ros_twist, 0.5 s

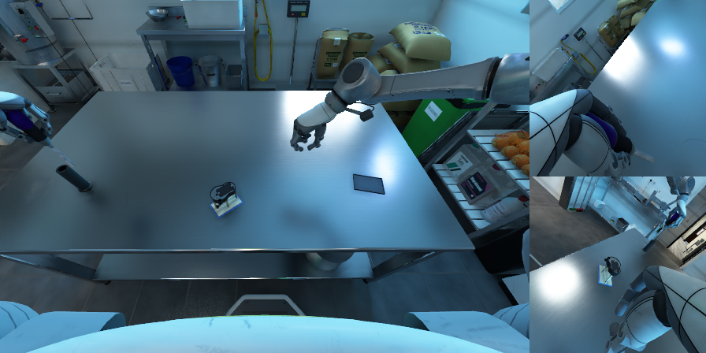R 581 -127 202, 0 0 -100, -18 98 0, 4, tips 17 36 122, 19 65 124, 7 47 80, -11 43 72. L 560 642 278, -3 6 -100, -89 45 6, 20, tips 16 -32 133, 25 -69 135, 7 -68 134, -11 -46 60. Base. Head 0 52. Camera 130 2 642, 61 0 -79, 0 -100 0

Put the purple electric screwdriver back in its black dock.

right_twist: {linear: {x: 0.000, y: 0.000, z: 0.000}, angular: {x: 0.00, y: 0.00, z: 0.00}}
right_gripper: {position: 0.004}
right_thumb: {thumb_x: 0.000, thumb_y: 0.000, thumb_z: 0.000}
right_index: {index_x: 0.000, index_y: 0.000, index_z: 0.000}
right_middle: {middle_x: 0.000, middle_y: 0.000, middle_z: 0.000}
right_ring: {ring_x: 0.000, ring_y: 0.000, ring_z: 0.000}
left_twist: {linear: {x: 0.021, y: 0.130, z: -0.012}, angular: {x: 0.00, y: 0.00, z: 0.22}}
left_gripper: {position: 0.005}
left_thumb: {thumb_x: 0.000, thumb_y: 0.000, thumb_z: -0.002}
left_index: {index_x: 0.000, index_y: 0.000, index_z: 0.000}
left_middle: {middle_x: 0.000, middle_y: 0.000, middle_z: 0.000}
left_ring: {ring_x: 0.000, ring_y: 0.000, ring_z: 0.000}
cmd_vel: {linear: {x: 0.000, y: 0.000}, angular: {z: 0.000}}
head: {pan: 0.00, tilt: 0.00}
